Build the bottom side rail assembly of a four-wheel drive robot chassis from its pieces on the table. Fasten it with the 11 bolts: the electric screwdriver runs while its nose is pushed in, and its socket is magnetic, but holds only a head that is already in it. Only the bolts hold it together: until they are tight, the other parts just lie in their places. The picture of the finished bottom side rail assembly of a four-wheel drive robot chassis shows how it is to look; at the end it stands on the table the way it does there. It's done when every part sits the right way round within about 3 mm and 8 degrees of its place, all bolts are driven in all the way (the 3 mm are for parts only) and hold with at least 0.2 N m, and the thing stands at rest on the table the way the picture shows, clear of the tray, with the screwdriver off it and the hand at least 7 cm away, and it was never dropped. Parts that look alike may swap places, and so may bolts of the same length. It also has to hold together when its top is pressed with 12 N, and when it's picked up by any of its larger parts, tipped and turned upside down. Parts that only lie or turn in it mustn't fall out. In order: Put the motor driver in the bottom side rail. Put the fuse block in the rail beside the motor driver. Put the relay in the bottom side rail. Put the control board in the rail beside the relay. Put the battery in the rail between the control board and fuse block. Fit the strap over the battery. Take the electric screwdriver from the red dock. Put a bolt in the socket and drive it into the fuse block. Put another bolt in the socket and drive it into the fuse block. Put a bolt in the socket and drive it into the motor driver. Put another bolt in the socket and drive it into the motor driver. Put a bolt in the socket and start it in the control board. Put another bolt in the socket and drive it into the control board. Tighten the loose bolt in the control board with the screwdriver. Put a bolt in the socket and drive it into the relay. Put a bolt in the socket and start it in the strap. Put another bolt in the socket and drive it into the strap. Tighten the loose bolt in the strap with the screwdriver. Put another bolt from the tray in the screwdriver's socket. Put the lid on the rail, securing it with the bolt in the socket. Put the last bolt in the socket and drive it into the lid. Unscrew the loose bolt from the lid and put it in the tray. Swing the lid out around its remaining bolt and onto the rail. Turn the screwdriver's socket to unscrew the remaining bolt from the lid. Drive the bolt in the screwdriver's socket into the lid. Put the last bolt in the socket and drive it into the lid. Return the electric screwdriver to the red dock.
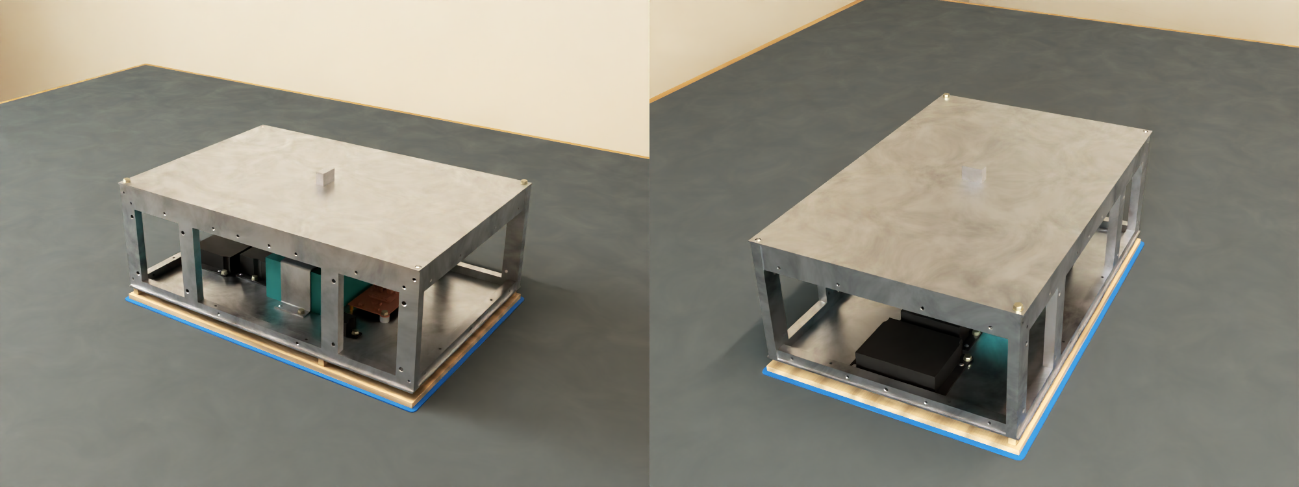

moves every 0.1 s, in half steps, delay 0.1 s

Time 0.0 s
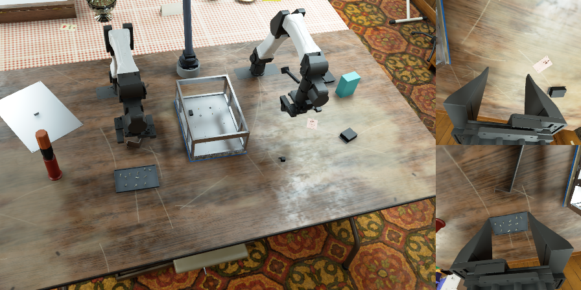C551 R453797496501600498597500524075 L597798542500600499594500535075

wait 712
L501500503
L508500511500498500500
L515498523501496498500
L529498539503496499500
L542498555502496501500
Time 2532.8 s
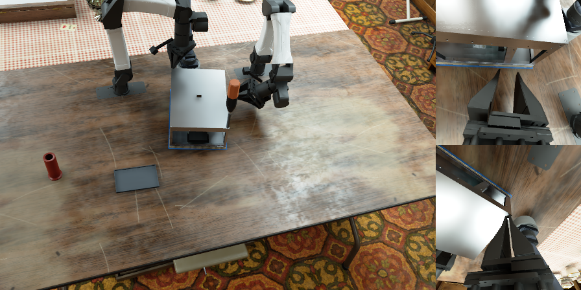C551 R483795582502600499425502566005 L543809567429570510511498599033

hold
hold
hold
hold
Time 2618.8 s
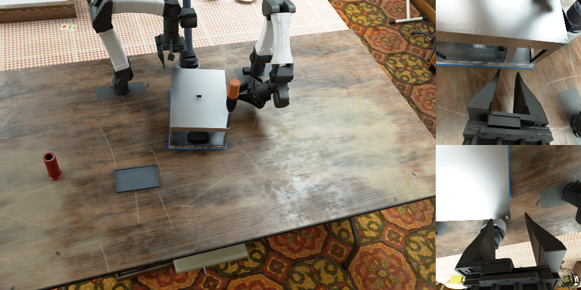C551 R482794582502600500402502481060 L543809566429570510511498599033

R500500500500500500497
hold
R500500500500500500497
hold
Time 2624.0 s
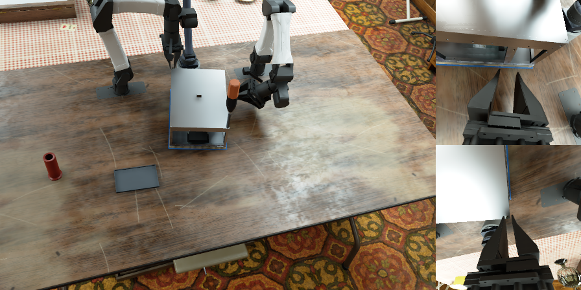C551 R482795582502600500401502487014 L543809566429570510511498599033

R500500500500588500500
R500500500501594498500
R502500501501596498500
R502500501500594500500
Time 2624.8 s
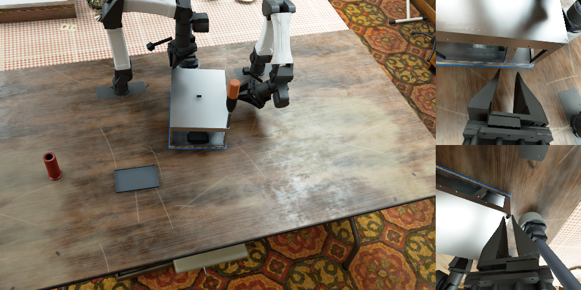C551 R482795581502600498448503586014 L543809566429570510511498599033

R503500499500546500500
R502500501500524500500
R500500500
hold
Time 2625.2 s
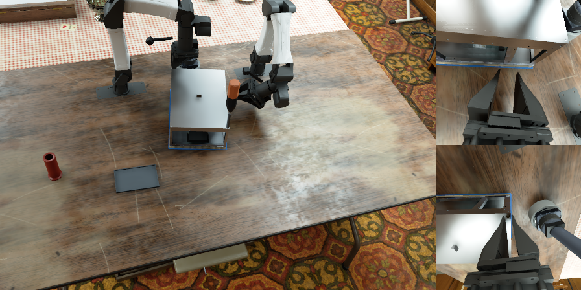C551 R482795581502600497480503598014 L543809566429570510511498599033

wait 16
R500500500500504500500
R500500500500520500500
R498500499500540500500
R498500499500564500500
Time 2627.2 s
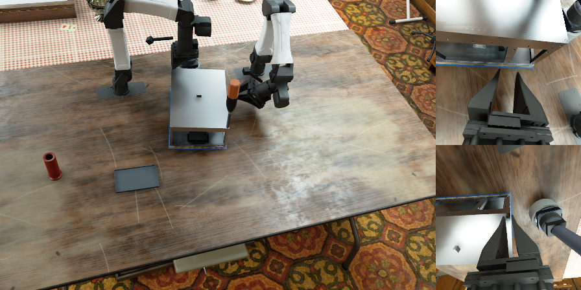C551 R482795581502600497485503599014 L543809566429570510511498599033

R500500500500582500500
R502500501501592498500
R502500501501594498500
R500500500500594500500
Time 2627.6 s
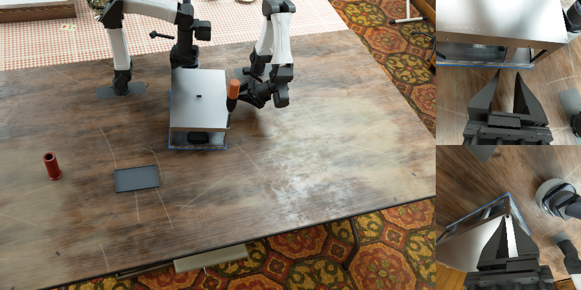C551 R482795581501600497533502594014 L543809566429570510511498599033

R499500502500596500500
R499500502500596500500
R500500500500592500500
R500500500500576500500
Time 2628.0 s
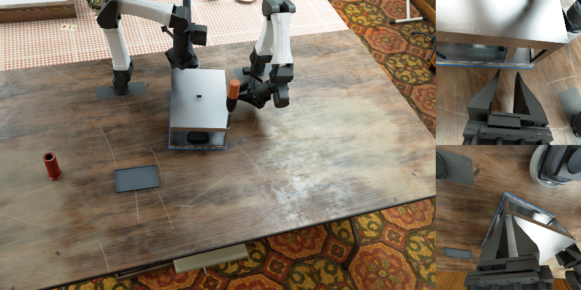C551 R482794581500600498582501557014 L543809566429570510511498599033

R498500499500556500500
R498500499500532500500
hold
hold
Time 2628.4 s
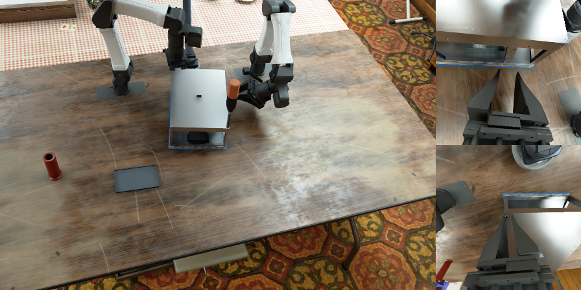C551 R482794581500600498598501521014 L543809566429570510511498599033

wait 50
R496500498
R493502496
R493504496500500500497
hold
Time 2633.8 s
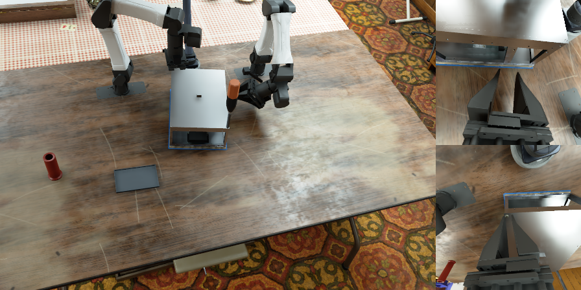C551 R481794581500600498598501520014 L543809566429570510511498599033

R498502499500500500497
hold
R498500499500500500497
hold
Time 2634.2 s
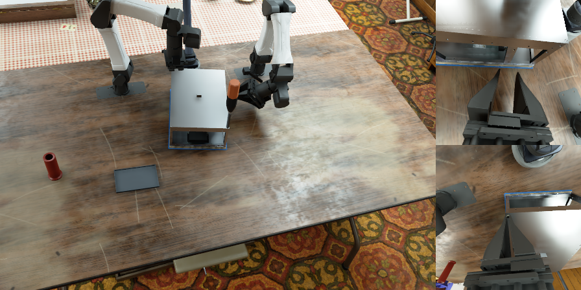C551 R481795581500600498598500520006 L543809566429570510511498599033

hold
hold
hold
R498500499499500502507
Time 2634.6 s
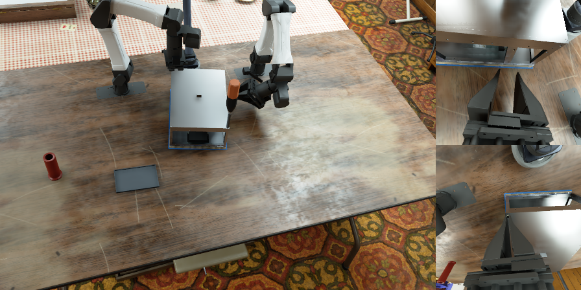C551 R481795581500600498598500519004 L543809566429570510511498599033

hold
hold
R498498499500488500500
R498498499500466500500
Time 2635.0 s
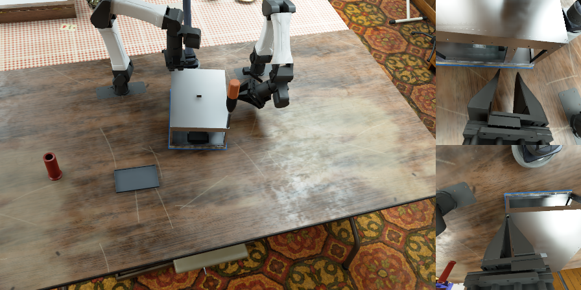C551 R481795581500600498598501519005 L543809566429570510511498599033

R499498497499438502500
R499498497497410501500
R501498498497390501500
R501498498499384502500
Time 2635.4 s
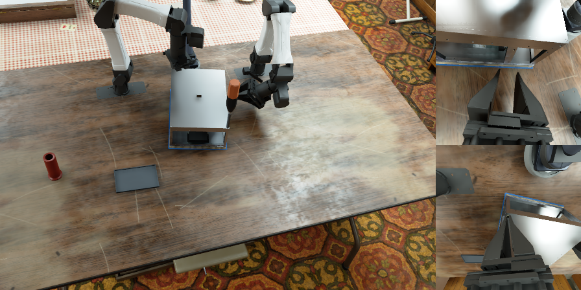C551 R481795581500600498585501552005 L543809566429570510511498599033

R501500498499380502500
R501500498500380500500
R500500500500382500500
R498500499499380502500
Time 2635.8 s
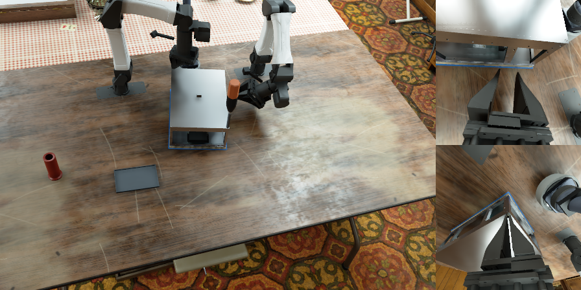C551 R482795581502600498524502597005 L543809566429570510511498599033

R499500497497380501500
R501500498497380501500
R500500500499382502500
R500500500499382502500
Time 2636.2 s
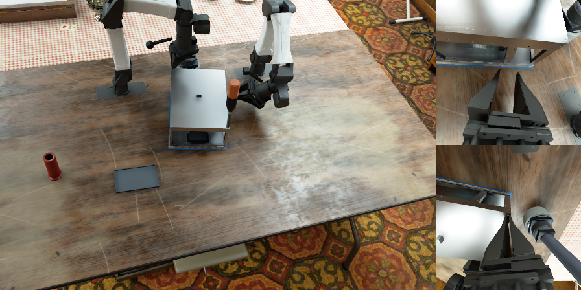C551 R483795581503600499448503585005 L543809566429570510511498599033

R500500500497382501500
R501500498497380501500
R501500498497392501500
R499500497498414499500
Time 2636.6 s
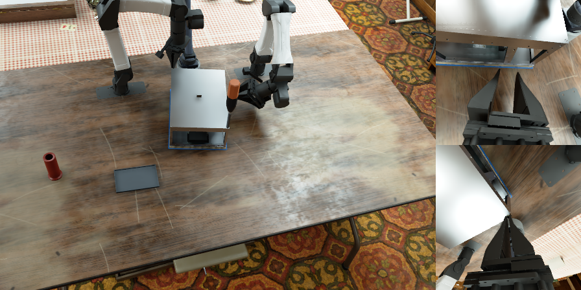C551 R482795582503600500403502524005 L543809566429570510511498599033

R500498496498442499500
R500498496498470499500
R500498496496490500515
R500498496496498500509
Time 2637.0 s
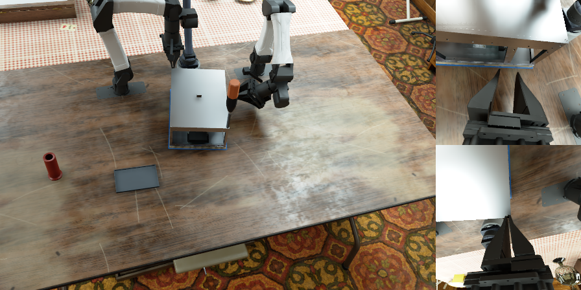C551 R482795583502600502402502481005 L543809566429570510511498599033

hold
hold
hold
hold
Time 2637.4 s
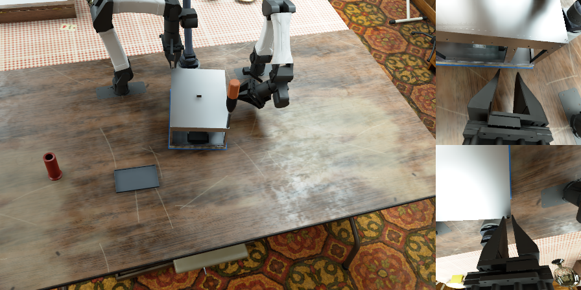C551 R482795582502600501402502481014 L543809566429570510511498599033

R501500498498512499500
R501498498498532499500
R499498497498562499500
R499500497500590500500
R500500496500608500500
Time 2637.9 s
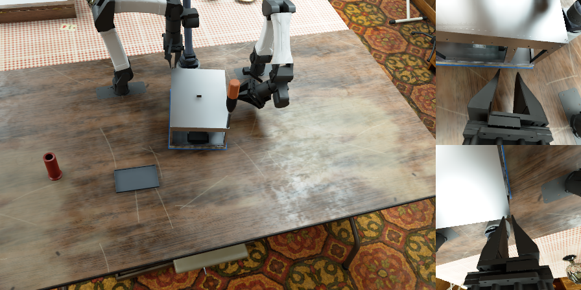C551 R482795582502600500400502500014 L543809566429570510511498599033

R502500496500616500500
R501500498498620499500
R498500499498618499500
R498500499500618500500
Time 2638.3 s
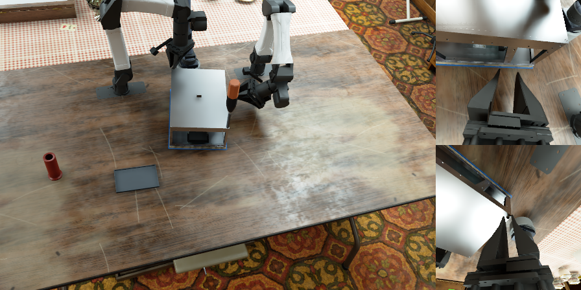C551 R482795581502600499427503568014 L543809566429570510511498599033

R500500500500618500500
R500502500500620500500
R500502500501618498500
R500500500501618498500
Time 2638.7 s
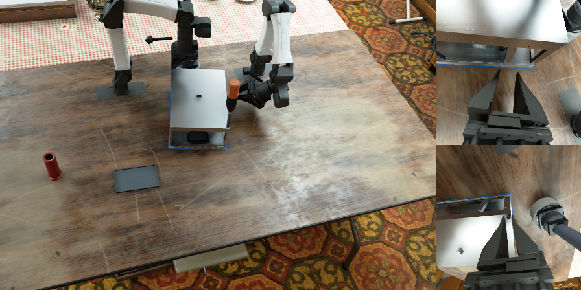C551 R482795581501600497497503600014 L543809566429570510511498599033

R500500500500618500500
R500500500500618500500
R498500499500618500500
R496500498500606500500
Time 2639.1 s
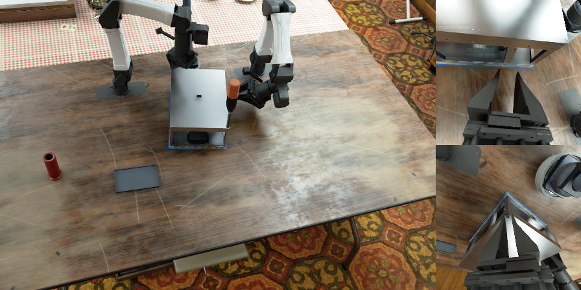C551 R481795581500600498568501573014 L543809566429570510511498599033

R498500499500586500500
R497500501500558500500
R497500501500530500500
hold
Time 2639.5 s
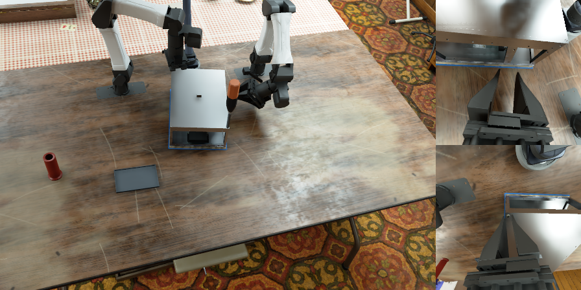C551 R481794581500600498596501527014 L543809566429570510511498599033

hold
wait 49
R498502499
hold
R500504500500500500497
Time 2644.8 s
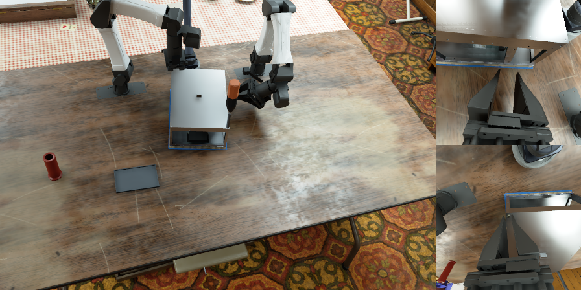C551 R481795581500600498598501520014 L543809566429570510511498599033

hold
R501502498500500500497
hold
R498500499499500502497
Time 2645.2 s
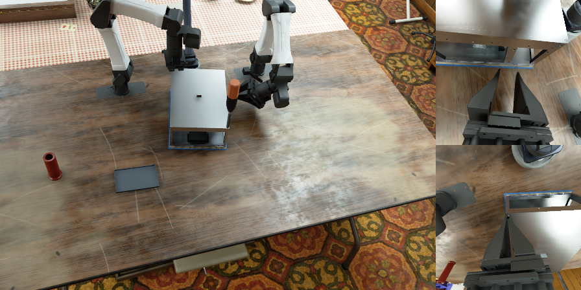C551 R481795581500600499598500520006 L543809566429570510511498599033

hold
hold
hold
hold
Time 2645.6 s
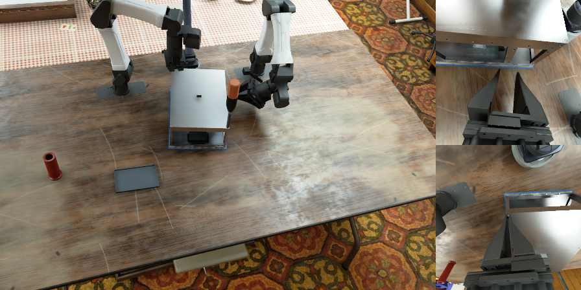C551 R481795581500600499598501519004 L543809566429570510511498599033

R498500499500500500507
hold
hold
R497500501499490502500
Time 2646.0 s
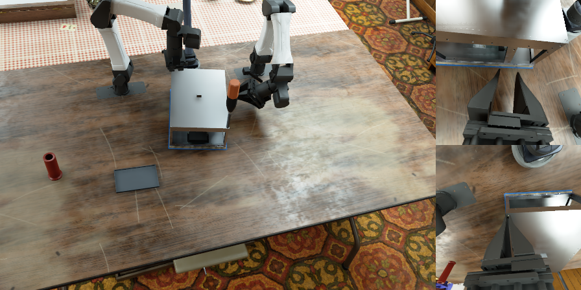C551 R481795581500600499598500519004 L543809566429570510511498599033

R498500499499470502500
R498500499500442500500
R498498499500412500500
R499498497497392501500
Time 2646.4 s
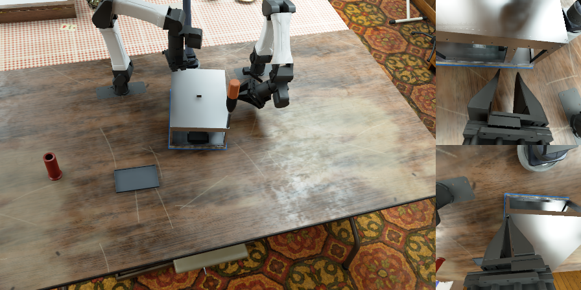C551 R481795581500600499593500536005 L543809566429570510511498599033

R499500497497382501500
R501500498499380502500
R499500497499378502500
R499500497499380502500
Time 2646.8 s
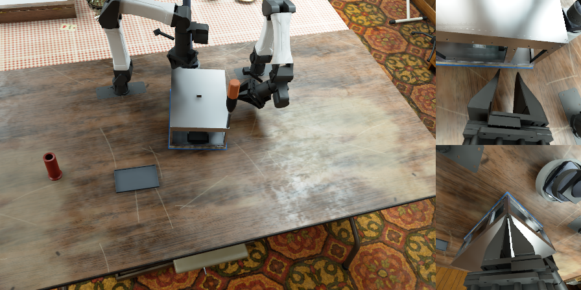C551 R482795581502600498545501589005 L543809566429570510511498599033

R499498497497380501500
R501498498496380503500
R500498500496380503500
R500498500499382502500
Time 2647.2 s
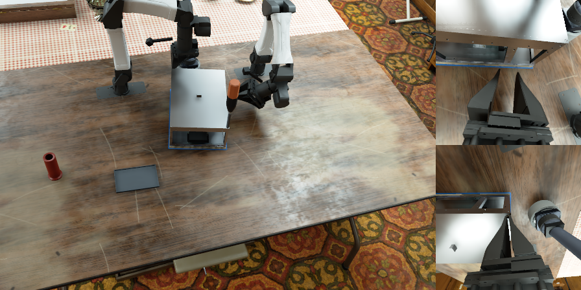C551 R482795581503600498467503595005 L543809566429570510511498599033

R500498500499380502500
R500498500500382500500
R500500500498380499500
R500498500498390499500
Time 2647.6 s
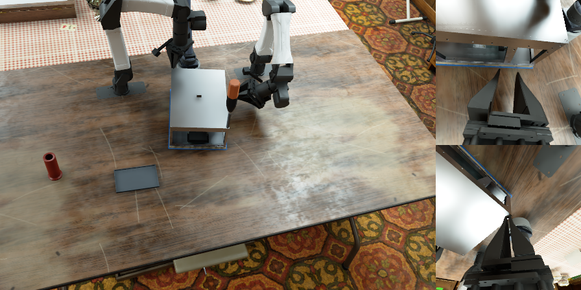C551 R483795582502600500410502544005 L543809566429570510511498599033

R501498498497410501500
R501498498498440499500
R502498496498468499500
R500496496498488499514
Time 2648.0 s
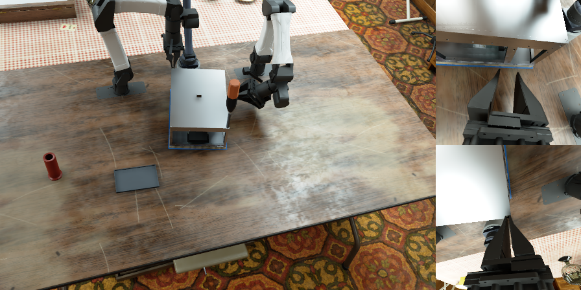C551 R482795583502600501401502486005 L543809566429570510511498599033

R500496496498496499509
hold
hold
hold
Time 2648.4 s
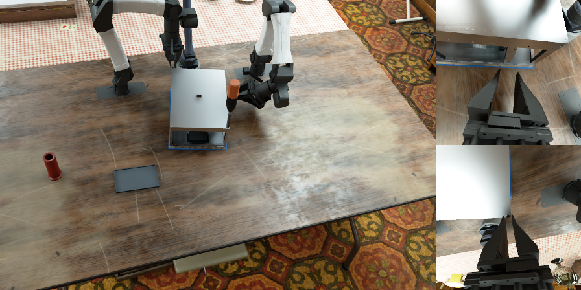C551 R482795583502600502402502480014 L543809566429570510511498599033

hold
R501500498498510499500
R501500498498530499500
R500500496498560499500
R500500496498588499500
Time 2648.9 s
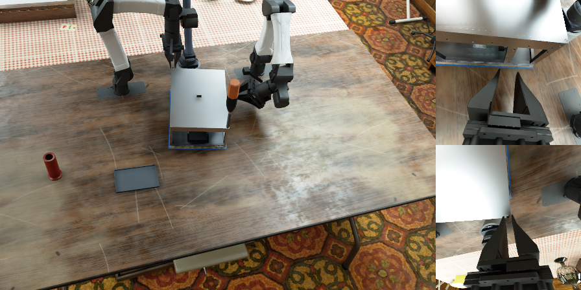C551 R482795583502600501401502488014 L543809566429570510511498599033

R499500497498608499500
R500500500500616500500
R501502498500618500500
R501502498500618500500
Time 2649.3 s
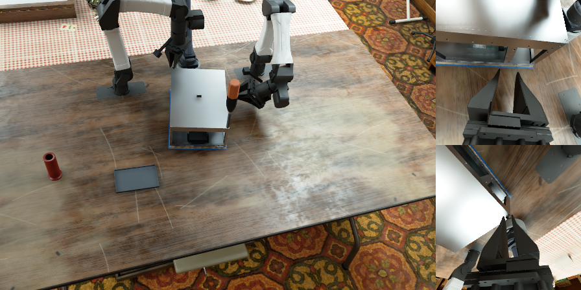C551 R482795582503600499414503551014 L543809566429570510511498599033

R501502498500620500500
R501502498500618500500
R499500497500620500500
R498500499500618500500
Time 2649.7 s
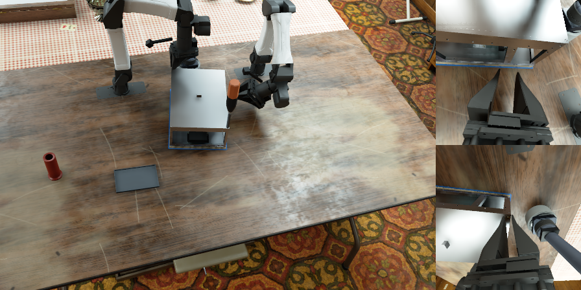C551 R482795581502600498465502594014 L543809566429570510511498599033

R498500499500618500500
R498502499500618500500
R500502500498620499500
R498500499498618499500
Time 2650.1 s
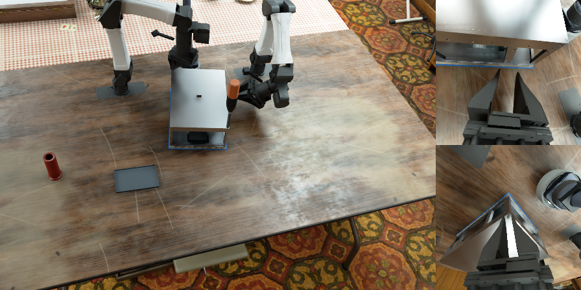C551 R481795581500600498551502586014 L543809566429570510511498599033

R499500497500608500500
R498500499500588500500
R498500499500562500500
R498500499500532500500
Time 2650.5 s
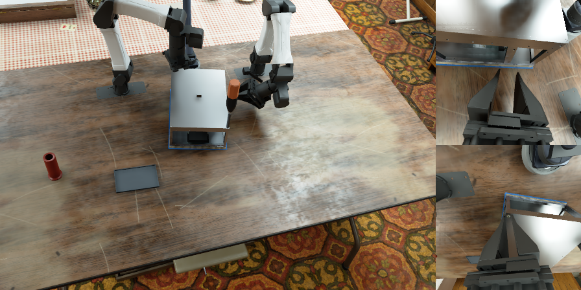C551 R481795580500600498594501533014 L543809566429570510511498599033

hold
hold
R497500501
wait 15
R498500499500502500497
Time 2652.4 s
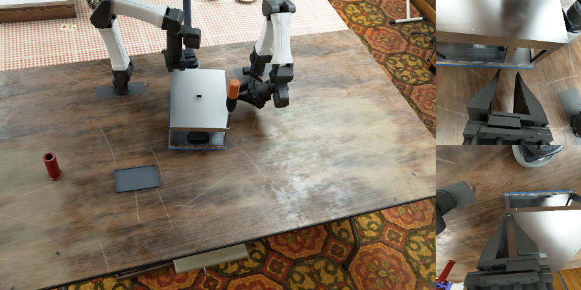C551 R481795581500600498598501520014 L543809566429570510511498599033

hold
R498500499500500500497
hold
R497500501499500502497
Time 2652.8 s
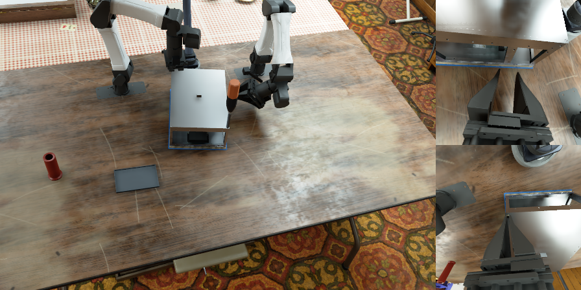C551 R481795580500600498598500519006 L543809566429570510511498599033

hold
hold
hold
hold
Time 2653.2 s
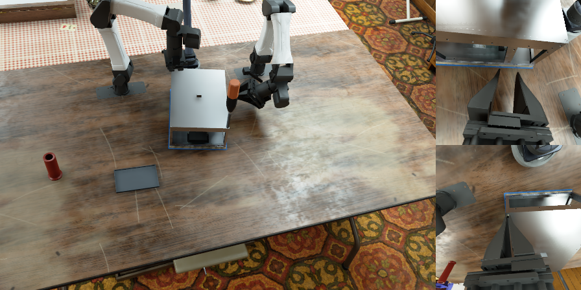C551 R481795580500600498598500519004 L543809566429570510511498599033

R498500499500500500507
hold
hold
hold
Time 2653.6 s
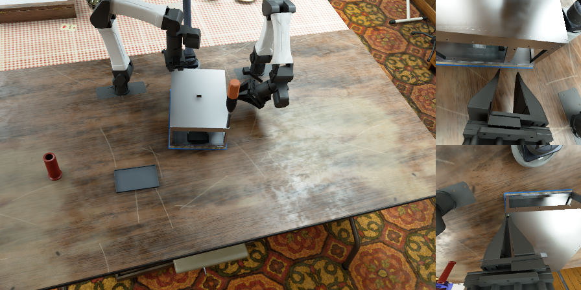C551 R481795580500600498598500519005 L543809566429570510511498599033

R497500501499486502500
R497500501499464502500
R498500499499434502500
R498500499499406502500
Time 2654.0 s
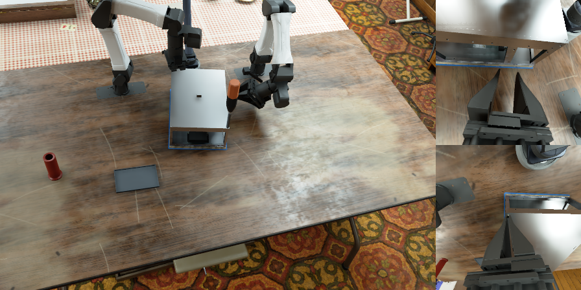C551 R481795580501600498594500533005 L543809566429570510511498599033

R498500499499390502500
R498500499499382502500
R499500497498380504500
R499500497498380504500
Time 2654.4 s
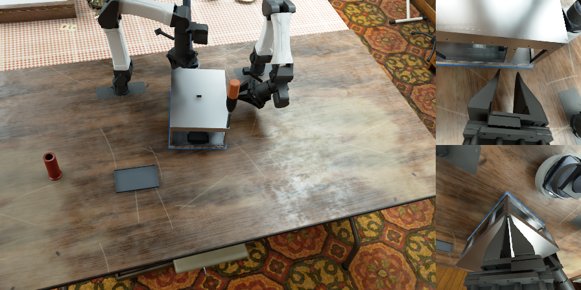C551 R482795580502600497550501587005 L543809566429570510511498599033

R498500499498380504500
R498500499498378504500
R498500499498380504500
R498500499499380502500
